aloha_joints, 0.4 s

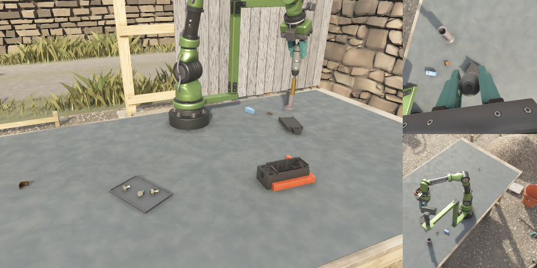R joints -28 5 21 98 1 81 83, 199 356 288, -20 40 -90, 90 44 0, 31. Camera 1104 -386 493, -84 33 -43, 37 93 -1
[-0.497, 0.088, 0.366, 1.704, 0.015, 1.421, 1.444, 0.32]

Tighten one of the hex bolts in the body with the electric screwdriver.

[-0.347, 0.159, 0.264, 1.634, -0.032, 1.559, 1.160, 0.00]
